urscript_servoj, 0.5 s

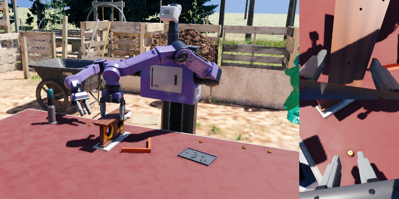R joints 105 107 66 117 103 71 -88, 405 -358 65, 28 65 -71, 92 -40 0, 36. L joints 126 -18 42 60 -2 -82 76, 523 -100 128, 1 -1 -100, -7 100 -1, 92. Torso joints 629. Base. Camera 1642 650 593, -86 -43 -27, -45 89 2
servoj([1.8256, 1.8675, 1.1506, 2.0469, 1.8044, 1.2470, -1.5427]) # right
rq_move(158) # right
servoj([2.2041, -0.3180, 0.7352, 1.0465, -0.0335, -1.4344, 1.3316]) # left
rq_move(6) # left
set_torso([0.629])
set_base([0.000, 0.000, 0.0000])

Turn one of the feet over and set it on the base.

servoj([1.8218, 1.8336, 1.1100, 2.0466, 1.8200, 1.1799, -1.5200]) # right
rq_move(166) # right
servoj([2.2064, -0.3018, 0.7683, 1.0365, -0.0496, -1.4719, 1.3580]) # left
set_torso([0.631])
set_base([0.000, 0.000, 0.0001])
